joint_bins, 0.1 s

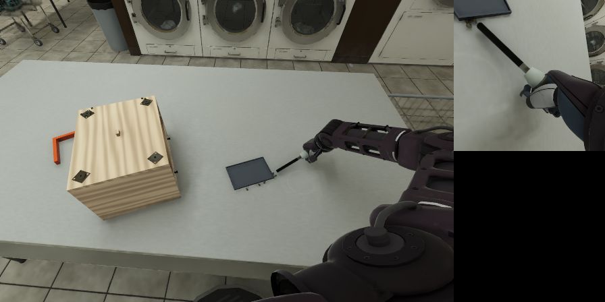R joints 37 76 -71 78 62 -39 11, 390 -516 20, -32 -27 -91, 95 -2 -32, 0, tips 29 53 86, 16 30 59, 5 29 59, -8 25 55, -18 25 54. Torso joints 693. Base. Head -26 51. Camera 119 -37 648, 56 -27 -78, -44 -90 0

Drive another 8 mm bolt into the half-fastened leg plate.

121 132 128 131 116 147 138 0 128 128 128 128 128 128 128 128 128 128 128 128 128 128 128 128 128 128 128 128 128
